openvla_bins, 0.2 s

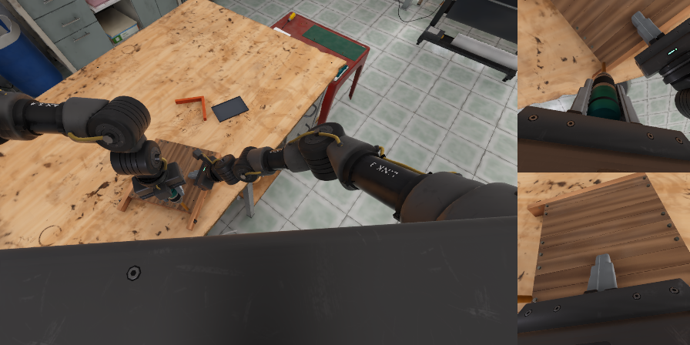R -246 11 822, -75 10 65, 26 -87 43, 0. L -247 63 641, 0 45 89, 92 -36 18, 35. Base. Camera 792, 0 -44 -90

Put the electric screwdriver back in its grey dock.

128 128 128 128 128 128 0 128 126 125 128 128 128 46 128 128 128
